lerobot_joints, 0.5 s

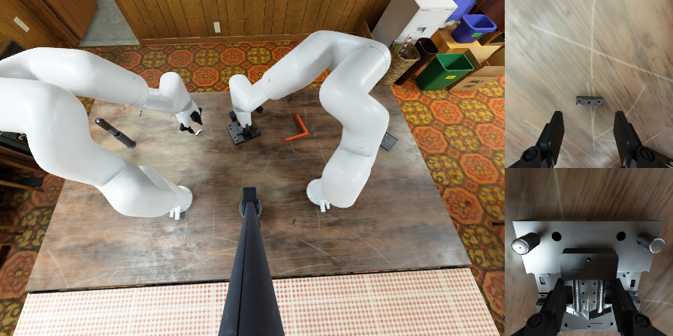R joints 49 23 -5 120 4 39 -71, 417 18 43, -3 -1 -100, -92 -38 3, 50. L joints 46 -3 -36 150 -3 33 68, 417 261 68, 0 0 -100, 82 -57 0, 56. Camera -104 -3 782, 36 -2 -93, -5 -100 0
{"right_j1.pos": 48.8, "right_j2.pos": 22.6, "right_j3.pos": -4.9, "right_j4.pos": 120.3, "right_j5.pos": 3.8, "right_j6.pos": 38.8, "right_j7.pos": -71.2, "right_grip.pos": 57, "left_j1.pos": 46.2, "left_j2.pos": -3.1, "left_j3.pos": -35.8, "left_j4.pos": 150.2, "left_j5.pos": -3.1, "left_j6.pos": 32.5, "left_j7.pos": 68.2, "left_grip.pos": 63}

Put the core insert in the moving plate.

{"right_j1.pos": 49.1, "right_j2.pos": 22.4, "right_j3.pos": -5.0, "right_j4.pos": 122.0, "right_j5.pos": 3.3, "right_j6.pos": 36.0, "right_j7.pos": -70.7, "right_grip.pos": 46, "left_j1.pos": 46.2, "left_j2.pos": -3.1, "left_j3.pos": -35.8, "left_j4.pos": 150.2, "left_j5.pos": -3.2, "left_j6.pos": 32.6, "left_j7.pos": 68.3, "left_grip.pos": 63}
